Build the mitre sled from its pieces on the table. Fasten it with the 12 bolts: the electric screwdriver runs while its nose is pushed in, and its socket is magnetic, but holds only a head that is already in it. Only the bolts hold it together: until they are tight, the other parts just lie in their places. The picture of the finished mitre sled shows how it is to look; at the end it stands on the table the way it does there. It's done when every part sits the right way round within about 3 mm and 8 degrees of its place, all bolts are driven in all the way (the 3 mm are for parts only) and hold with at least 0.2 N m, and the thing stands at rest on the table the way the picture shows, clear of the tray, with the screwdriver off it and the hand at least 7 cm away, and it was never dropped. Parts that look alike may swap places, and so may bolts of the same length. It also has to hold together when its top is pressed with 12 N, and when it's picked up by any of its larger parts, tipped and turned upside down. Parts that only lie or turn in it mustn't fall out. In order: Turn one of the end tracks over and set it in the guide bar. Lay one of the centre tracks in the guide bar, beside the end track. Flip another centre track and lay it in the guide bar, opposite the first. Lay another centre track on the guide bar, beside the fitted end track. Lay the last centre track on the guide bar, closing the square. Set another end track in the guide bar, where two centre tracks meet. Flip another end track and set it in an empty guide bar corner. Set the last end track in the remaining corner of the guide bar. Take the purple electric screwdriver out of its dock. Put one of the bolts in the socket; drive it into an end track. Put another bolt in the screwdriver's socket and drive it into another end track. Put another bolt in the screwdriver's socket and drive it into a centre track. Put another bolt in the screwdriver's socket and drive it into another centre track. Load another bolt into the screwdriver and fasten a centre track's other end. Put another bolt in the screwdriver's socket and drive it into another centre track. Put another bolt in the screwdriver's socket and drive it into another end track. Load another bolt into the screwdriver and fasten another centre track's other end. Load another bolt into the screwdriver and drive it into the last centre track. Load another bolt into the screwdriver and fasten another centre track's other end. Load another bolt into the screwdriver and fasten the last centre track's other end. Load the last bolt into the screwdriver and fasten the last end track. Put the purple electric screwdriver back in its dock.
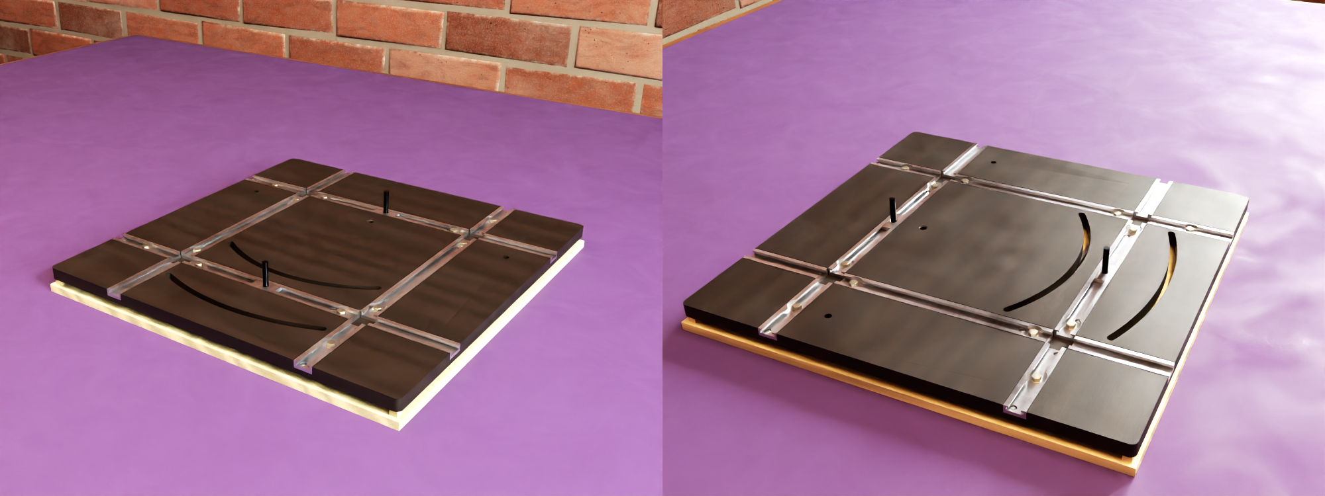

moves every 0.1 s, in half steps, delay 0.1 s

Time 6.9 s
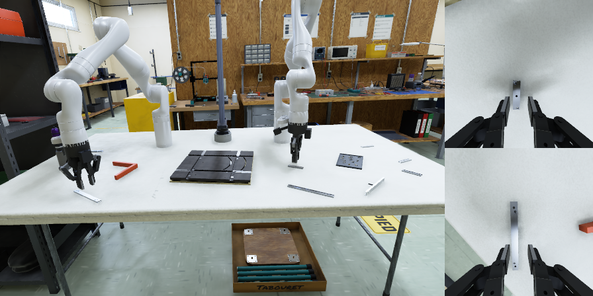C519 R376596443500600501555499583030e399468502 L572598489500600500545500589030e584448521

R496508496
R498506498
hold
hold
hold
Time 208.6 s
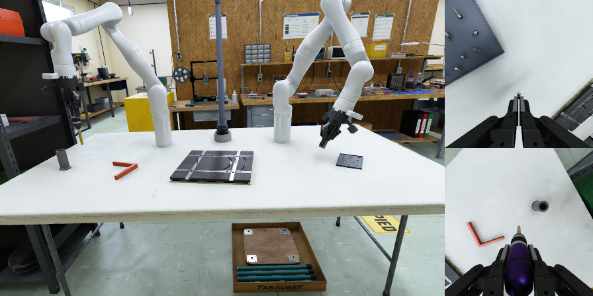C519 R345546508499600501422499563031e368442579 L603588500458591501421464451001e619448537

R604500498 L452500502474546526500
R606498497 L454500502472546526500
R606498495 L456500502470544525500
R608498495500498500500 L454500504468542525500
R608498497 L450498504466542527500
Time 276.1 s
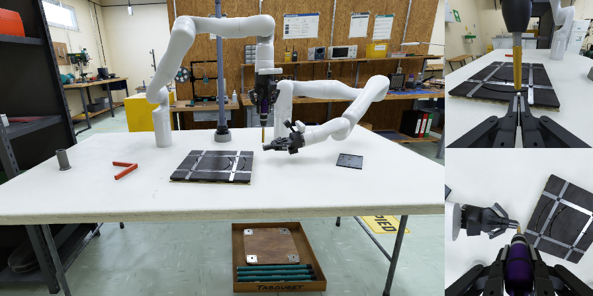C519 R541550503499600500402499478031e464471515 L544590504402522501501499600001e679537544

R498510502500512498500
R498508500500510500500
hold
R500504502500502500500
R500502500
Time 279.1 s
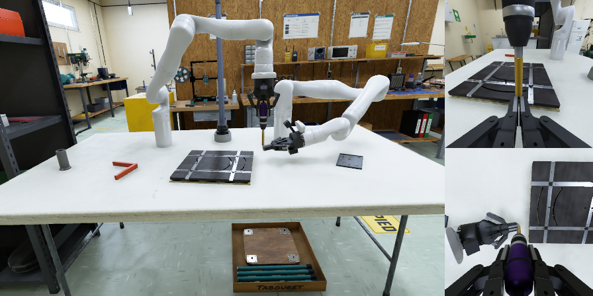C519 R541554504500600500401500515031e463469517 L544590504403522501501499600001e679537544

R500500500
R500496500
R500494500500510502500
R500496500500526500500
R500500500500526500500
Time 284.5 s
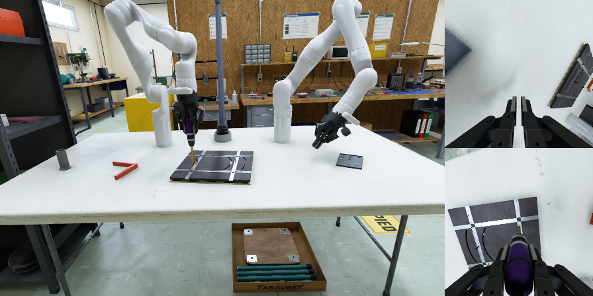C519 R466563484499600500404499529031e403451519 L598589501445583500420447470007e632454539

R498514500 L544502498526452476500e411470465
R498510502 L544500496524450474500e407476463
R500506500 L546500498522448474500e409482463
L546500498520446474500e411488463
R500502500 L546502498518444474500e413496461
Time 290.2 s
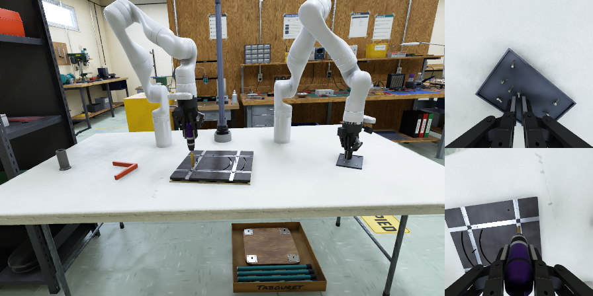C519 R466567483499600500404499529031e404453517 L633603500500600500515500401007e588459507

R500506500
R500504500 L500502502
hold
hold
L500502500
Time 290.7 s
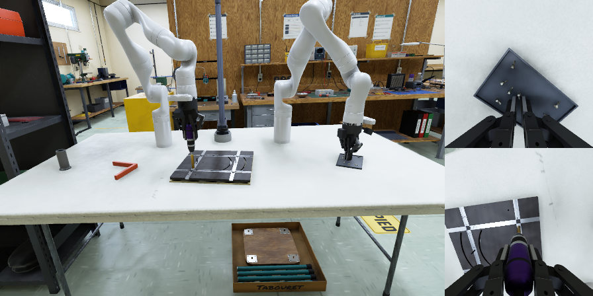C519 R466568483499600500404499529031e404453517 L633604500500600499516499401007e588459506

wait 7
L500502500500500500495
R500500502
hold
R498500500
hold
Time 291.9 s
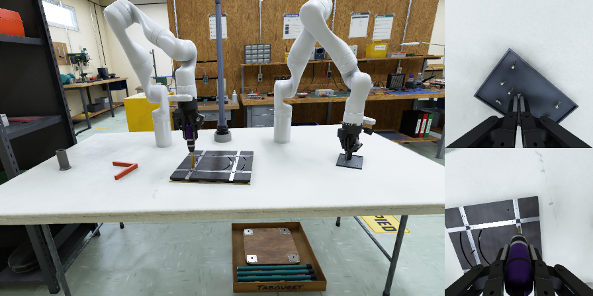C519 R466569484499600500404499529031e404453517 L633604500500600500516500401001e589459506

R498500498
R502500498
R502500500
hold
R500504502
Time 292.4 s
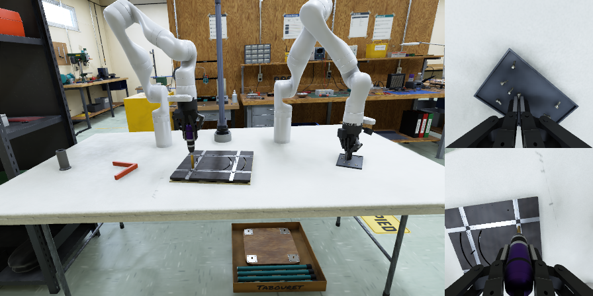C519 R466569483499600500404499529031e404453517 L633604500500600500516500401001e589459506

R498506502
R498510502
R496510502
R498510502
hold
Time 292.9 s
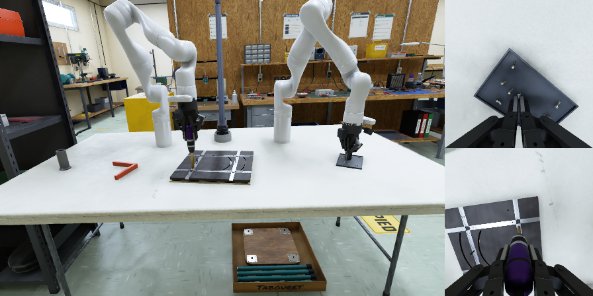C519 R466569484499600499404500529031e404453517 L633604500500600500516500401001e589459506

R498508502
hold
hold
R498508502
hold
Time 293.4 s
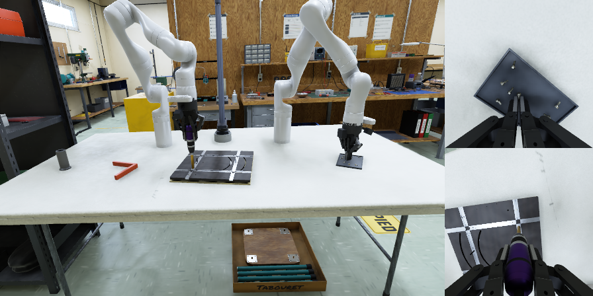C519 R466569484500600499404500529031e404453517 L633604500500600500516500401001e589459506

hold
hold
R498508502
hold
R498510502
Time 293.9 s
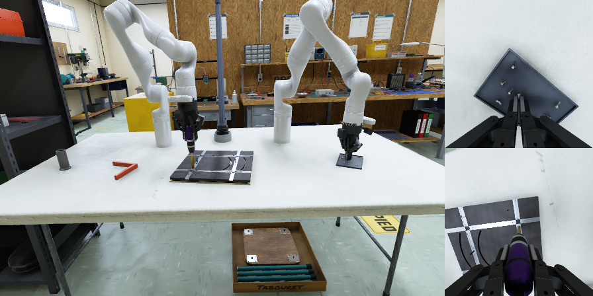C519 R466570484499600499404500529031e404453517 L633604500500600500516500401001e589459506

hold
hold
hold
hold
hold
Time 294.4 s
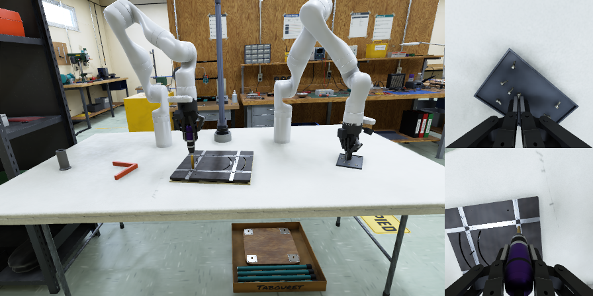C519 R466570484499600499404500529031e404453517 L633604500500600500516500401001e589459506

hold
hold
hold
R498508502
hold
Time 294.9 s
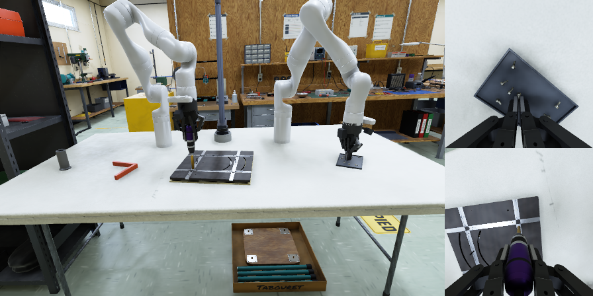C519 R466570484499600499404500529031e404453517 L633604500500600500516500401001e589459506

hold
hold
R498508502
hold
hold
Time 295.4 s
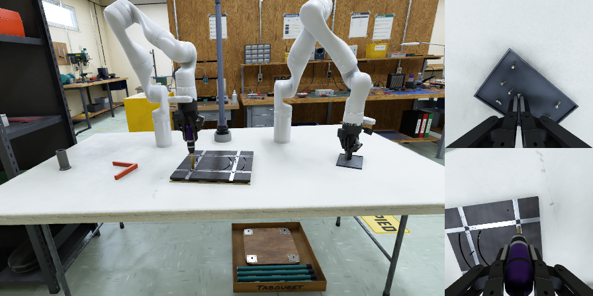C519 R466570484499600499404500529031e404453517 L633604500500600500516500401001e589459506

hold
hold
hold
hold
hold
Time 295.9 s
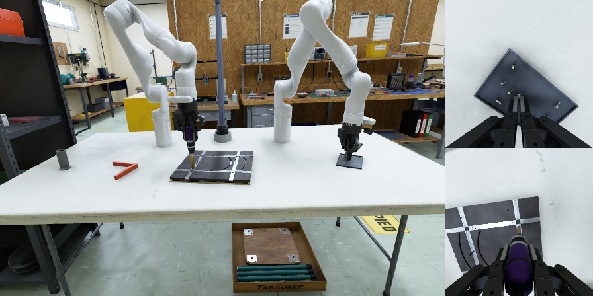C519 R466570484499600499404500529031e404453517 L633604500500600500516500401001e589459506

hold
hold
hold
hold
hold
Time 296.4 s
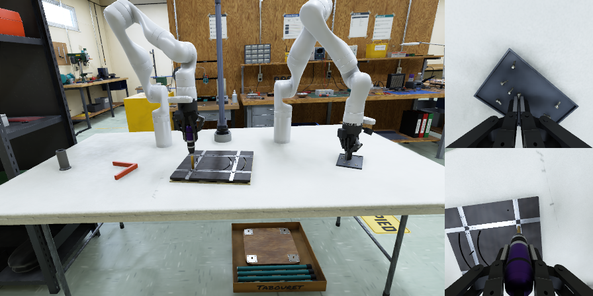C519 R466570484499600499404500529031e404453517 L633604500500600500516500401001e589459506

hold
hold
hold
hold
hold
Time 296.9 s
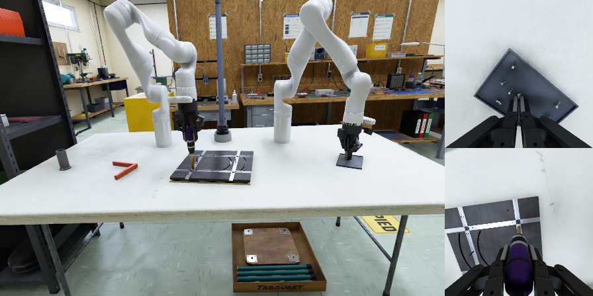C519 R466570484499600499404500529031e404453517 L633604500500600500516500401001e589459506

hold
hold
L500498500
R498504500 L498484500
R498502500 L492464499500502500500
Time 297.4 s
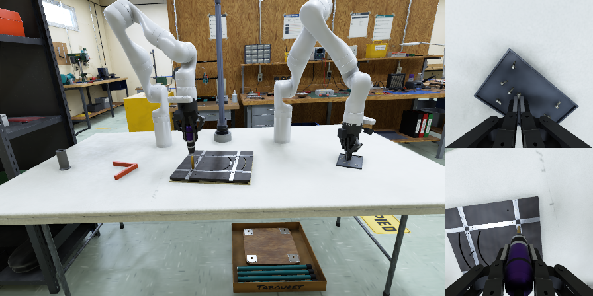C519 R466570484499600499404500529031e404453517 L633604500500600500516500401001e588459506

R498502500 L480444500500506502500
R498504502 L468438503500514506500
R498510502 L456452502499532512500
R498514502 L448472502500548520500
L448486502496556522500
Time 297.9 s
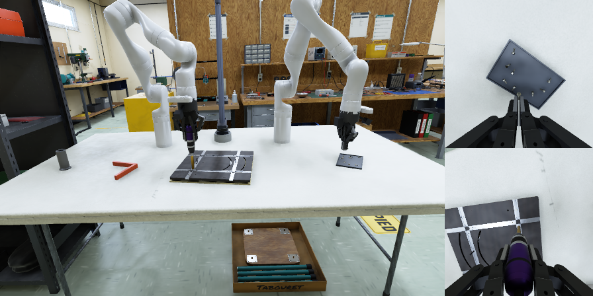C519 R466570484499600500404500529031e404453517 L628592500497600499508499400001e582451516

L454490502492556525500
L456494502490554525500e556492524
L458496499488552523500e558494523
L456498500486552523500e567494529
L454498502484552523500e577496534
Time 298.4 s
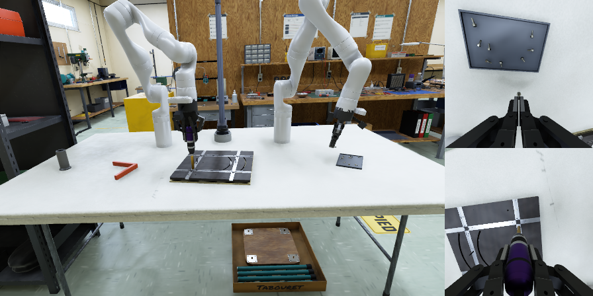C519 R466570484499600500404500529031e404453516 L614589501475597500456488411001e593448523

L454498502480552524500e583500537
L454498502478552524500e587506537
L454498502478550526500e591514537
L454498502476548526500e595522536
L454500502472546524500e593528535
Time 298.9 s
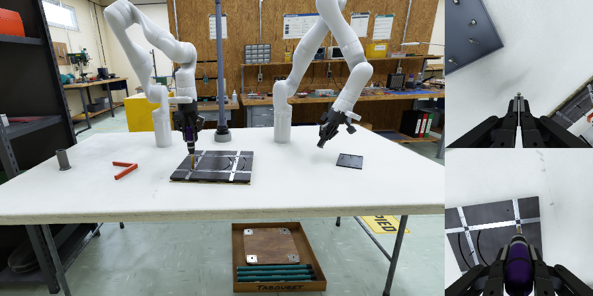C519 R466570484499600500404500529031e404453516 L601589501456590501425463446001e614448532

L456500502470544525500e584532527
L456498502470544525500e578536522
L454498502468544525500
L454500502464542525500
L454500504464542525500
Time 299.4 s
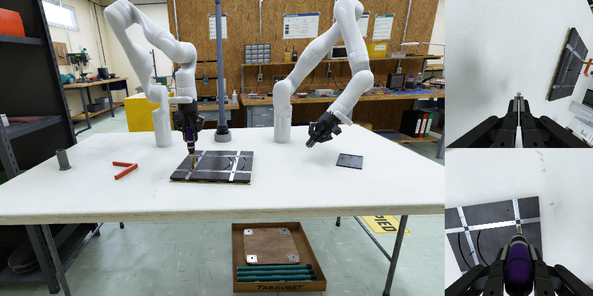C519 R466570484499600500404500529031e404453516 L589588502438578501422438494001e635456538

L454500502462540525500
L454498500460538525500
L456498502458536525500
L456498504458534525500
L454500504456532526500
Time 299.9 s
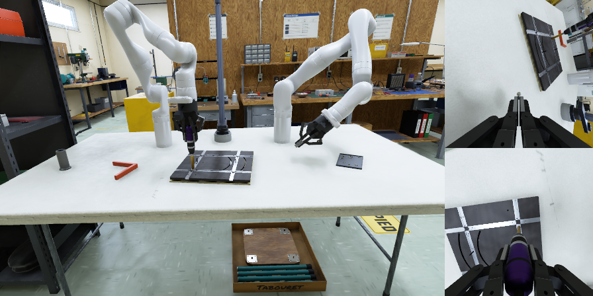C519 R466570484499600500404500529031e404453516 L577588502423563502444430545001e652470541

L454500502454530524500
L456498502454528524500
L456498502452526524500
L456500502452524524500
L454500504450522524500
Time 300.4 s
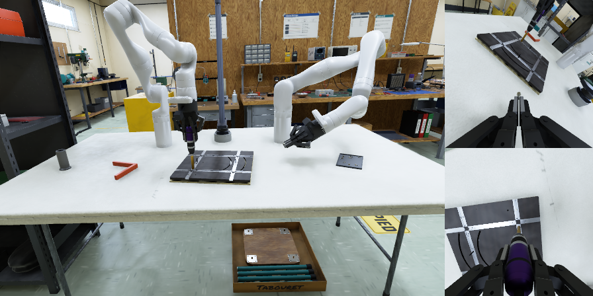C519 R466570484499600500404500529031e404453516 L565587503411545502476450583001e668493544

L454500502448520524500
L452504502450518524500
L448512502455514520500
L444520501463508517500
L448514502479504510500
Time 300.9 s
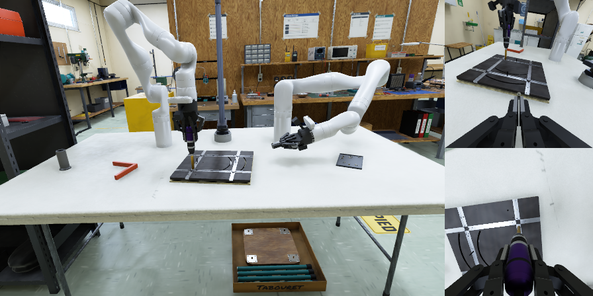C519 R466570484499600500404500529031e404453516 L552589503404526502499490600001e678524545

L462506501
L482500501
L494500502
L500500500500500500500
hold
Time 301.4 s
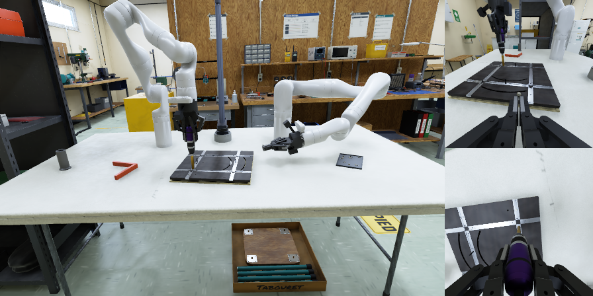C519 R466570484499600499404499529031e404453516 L543590504403522502502500600001e678534542

hold
hold
hold
hold
hold
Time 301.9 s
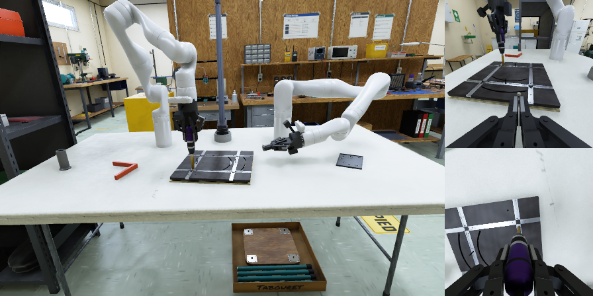C519 R466570484499600500404500529031e404453516 L543591504403522502502500600001e678534542

hold
hold
hold
hold
hold
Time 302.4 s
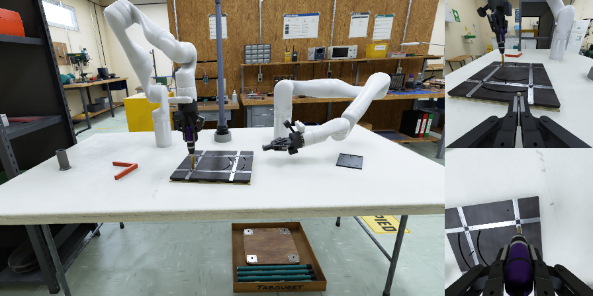C519 R466570484499600500404500529031e404453516 L543591504403522502502500600001e678534542

R498506502
R498500500
R498494500
R500492498
R500484500
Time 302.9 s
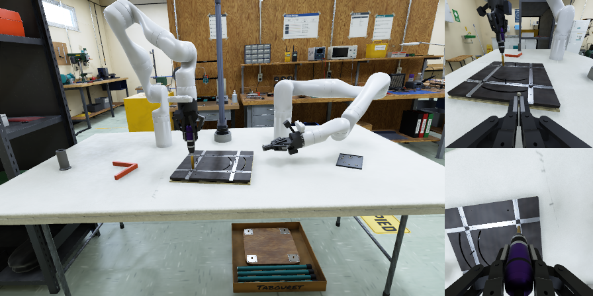C519 R466570483500600500404500529031e404453517 L543591504403522502502500600001e678534542

R502470500
R506456502
R512440503
R527426508
R553428514
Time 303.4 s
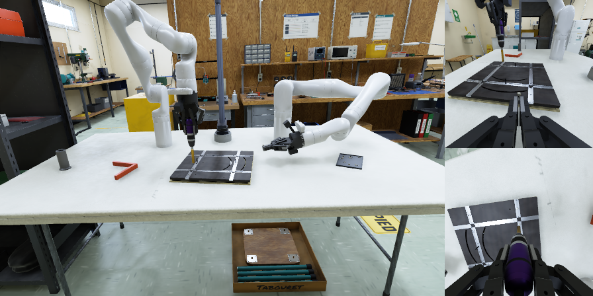C519 R467561484499600500404500529031e404451520 L544591504403522502502500600001e678534542

R576442520
R590464525
R598482526
R603496528
R605500528
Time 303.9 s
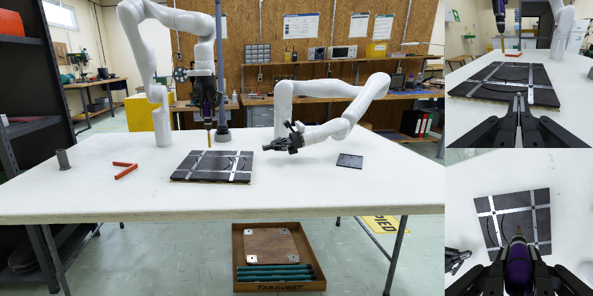C519 R487548489499600500404499529031e417450520 L543591504403522502502500600001e678534541

R603500528
R602500526
R602500526
R602502526
R603500528
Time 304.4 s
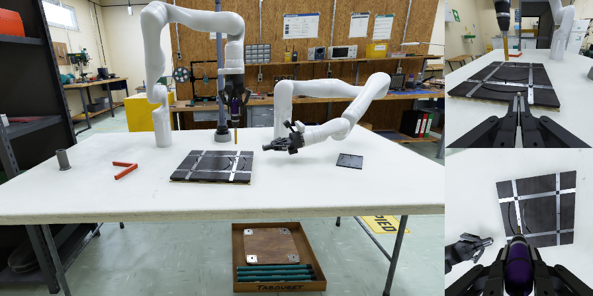C519 R514548496499600500404499529031e439457516 L543591504403522502502500600001e678534542

R597502528
R584506525
R566508517
R543506511
R525506506
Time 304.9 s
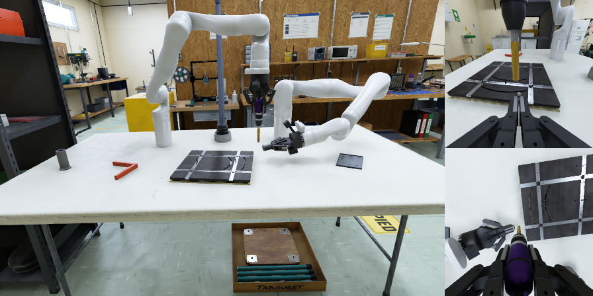C519 R538550503499600500404499529031e461466518 L543591504403522502502500600001e678534542

R512504503
R506506502
hold
R500502500
hold
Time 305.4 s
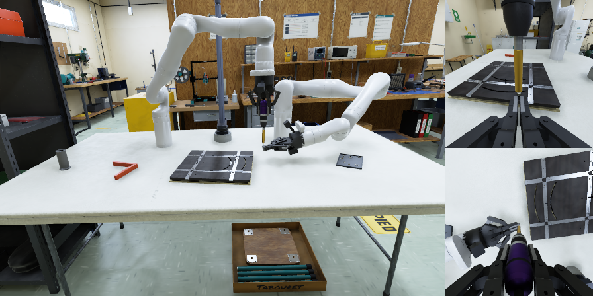C519 R541551504499600500404499529031e464468518 L544591504403522502502500600001e678534542

R500498500
hold
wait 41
R500498500500496500500
R498500500500484500500e497508490
R498504500500476500500
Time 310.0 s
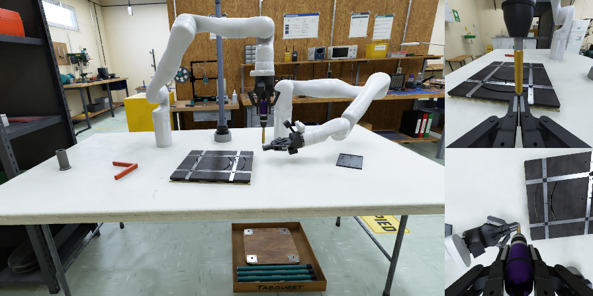C519 R542551504499600500404499527031e464468518 L543591504403522502502500600001e678534542

R496506498500472500500
R498502500500476500500
R498500498500484500500
R500502500500490500500
R500502500
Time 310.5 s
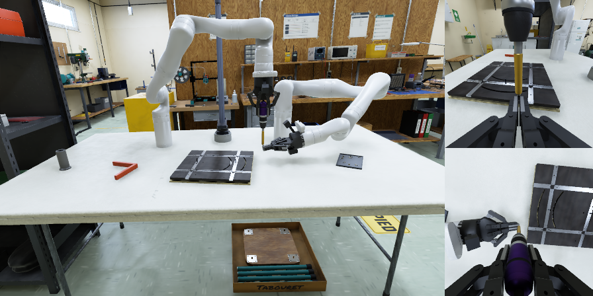C519 R541553504499600500400499507031e463469516 L543591504403522502502500600001e678534542

R500502502
hold
R500502500
hold
R500504500
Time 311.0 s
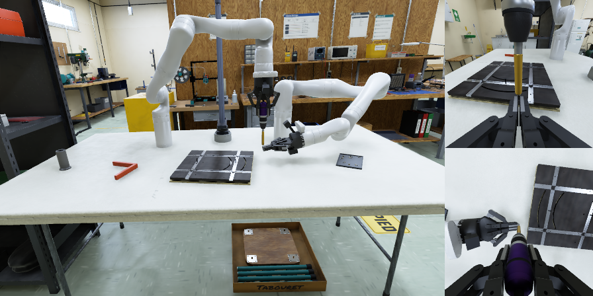C519 R541553504499600499400499506031e463469516 L544591504403522502502500600001e678534542

R500506500
R500508500
R500508500
R500506500
R500500500
R500498500500496500500
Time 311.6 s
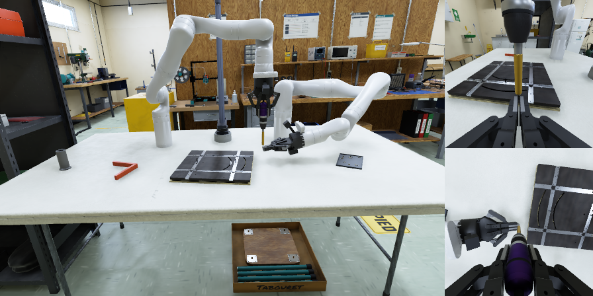C519 R541553504499600500400499506031e463470515 L544591504403523502502500600001e678534541

R500500500500482500500
R500502500500472500500
R500506500500480500500
R500510500
hold
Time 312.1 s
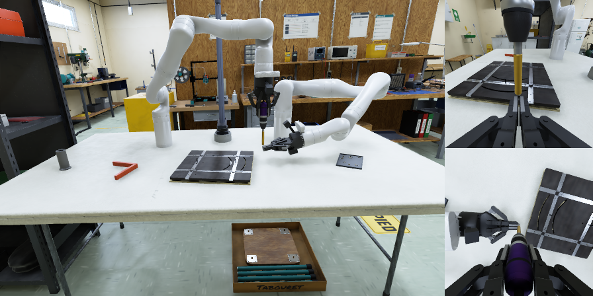C519 R541553504500600499400499491031e463470515 L543591504403523502502500600001e678534541

R500506500
R500500500
R500498500502496500500
R500498500500482500500
R500502500500472500500 L502498500
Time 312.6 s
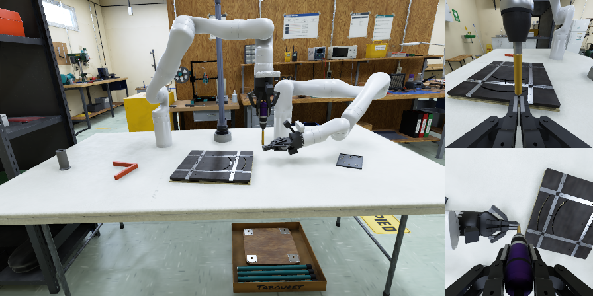C519 R541553504499600500401499490031e463470515 L543591504403522502502500600001e678534541

R500506502
R498510500500494500500
hold
hold
R500500500
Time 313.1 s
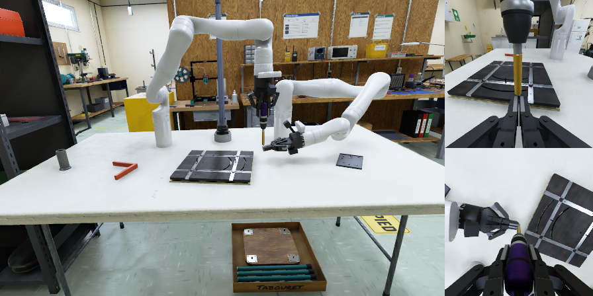C519 R541553504500600499403500477031e462471514 L544591504403523502502500600001e678534542

R500498500500496502500
R500498500500482502500
R500502500500474502500
R498506500500482500500
R498510500
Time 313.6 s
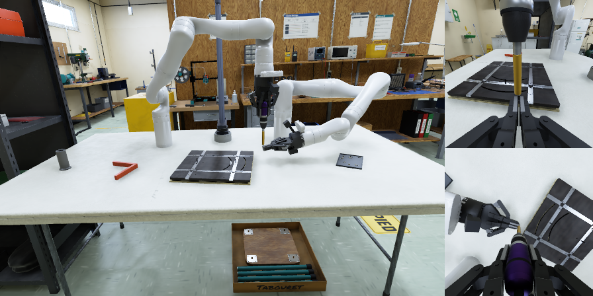C519 R541553504499600500407499464031e463471514 L544591504403522502502500600001e678534542

hold
hold
R500504502500500502500
R500502500
hold
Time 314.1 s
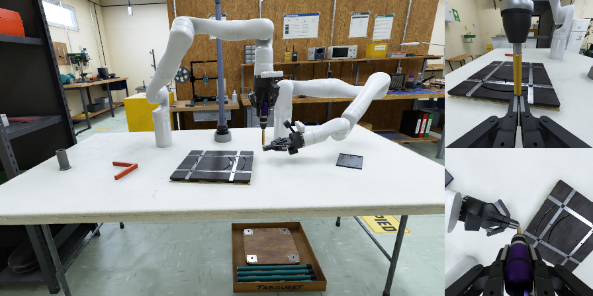C519 R541553504500600499407500463031e462471513 L544591504403523502502500600001e678534542

hold
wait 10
R500500502
R502496502
R502496502
R502496500500496500500
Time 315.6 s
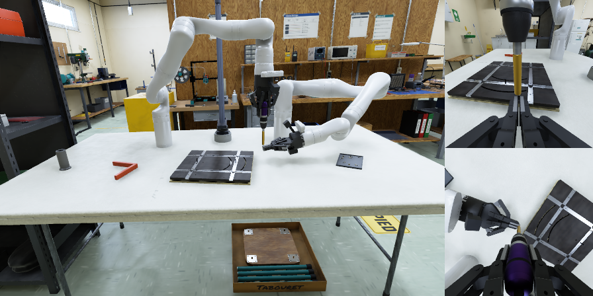C519 R541553504499600499407499463031e463472514 L544590504403522502502500600001e678534542

R500500500
R500502500
hold
R500500500
hold
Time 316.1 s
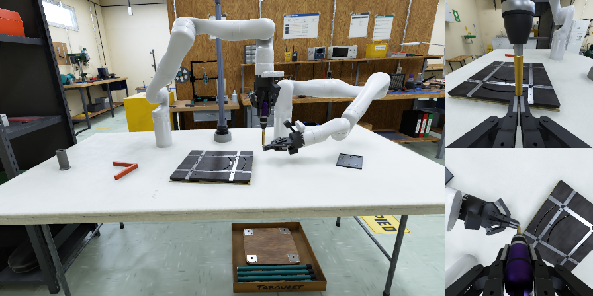C519 R541553504499600500408499461031e463472513 L544590504403522502502500600001e678534542

R500500498
R500500498
R500504498
R500504500
hold
R500500500
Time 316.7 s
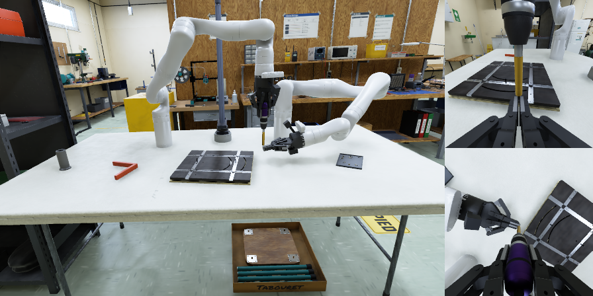C519 R541553504499600500408499461031e463472513 L544591504403522502502500600001e678534542

R500494500
R500494500500512500500
R500496500500526500500 L500500500
R500500500498524500500
R500504500
R500504500
